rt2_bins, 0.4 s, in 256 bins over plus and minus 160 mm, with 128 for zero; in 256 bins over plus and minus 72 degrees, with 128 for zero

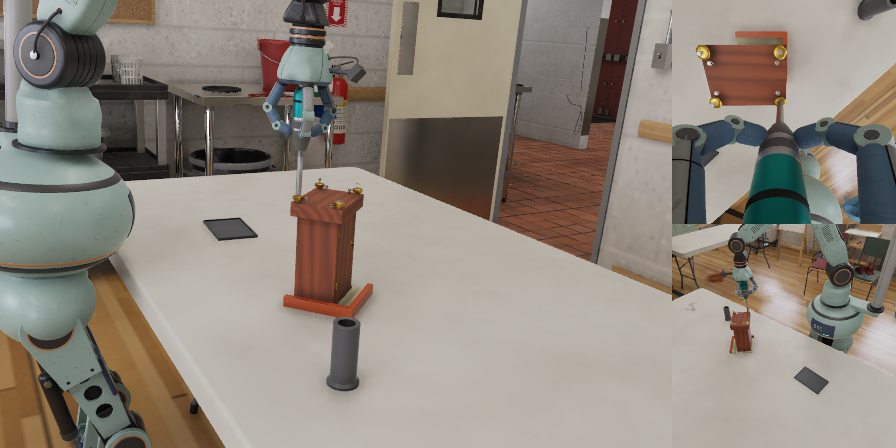R 314 -353 309, -3 0 -100, -98 -18 3, 28, tips 0 -25 132, 17 8 131, -20 9 130. Base. Camera -193 -1315 494, 50 82 -29, 86 -51 6

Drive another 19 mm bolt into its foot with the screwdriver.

0 128 128 127 128 128 128 231 128 128 128 128 128 128 128 128 128 128 128 128
